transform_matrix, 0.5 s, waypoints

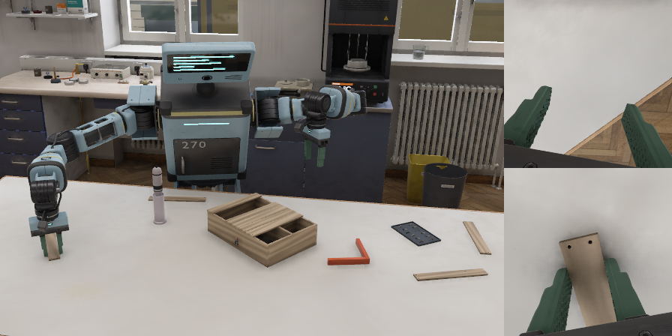R 579 -507 774, 0 0 -100, 31 -95 0, 34. L 400 369 991, 0 0 -100, -94 -35 0, 70. Base. Camera 2113 -38 1643, -93 10 -37, 11 99 1
right matrix: 0.952 0.307 0.002 0.579 0.307 -0.952 0.002 -0.507 0.003 -0.001 -1.000 0.774; gripper: 0.034
left matrix: 0.347 -0.938 -0.004 0.400 -0.938 -0.347 -0.004 0.369 0.002 0.005 -1.000 0.991; gripper: 0.070
base: 0.000 0.000 0.000

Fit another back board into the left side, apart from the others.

right matrix: 0.977 0.211 0.002 0.579 0.211 -0.977 0.001 -0.494 0.003 0.000 -1.000 0.819; gripper: 0.029
